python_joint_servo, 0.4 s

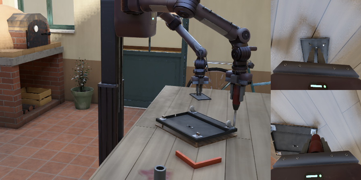R joints 91 26 -124 61 -59 16 71, 595 -244 952, 0 1 -100, 85 -53 0, 35. L joints 36 62 -79 75 -47 -11 28, 377 418 775, 1 -2 -100, 93 38 0, 9. Torso joints 876. Base. Camera 518 -1747 1367, -26 93 -26, 96 27 1
right.servo_j([1.580, 0.454, -2.168, 1.066, -1.029, 0.282, 1.245])
right.gripper.move(0.035)
left.servo_j([0.627, 1.091, -1.370, 1.317, -0.812, -0.192, 0.483])
left.gripper.move(0.009)
torso.move(0.876)
base.move(0.000, 0.000, 0.000)

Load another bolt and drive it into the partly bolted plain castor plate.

right.servo_j([1.584, 0.464, -2.163, 1.091, -1.031, 0.267, 1.255])
right.gripper.move(0.000)
left.servo_j([0.626, 1.089, -1.371, 1.314, -0.810, -0.190, 0.481])
left.gripper.move(0.010)
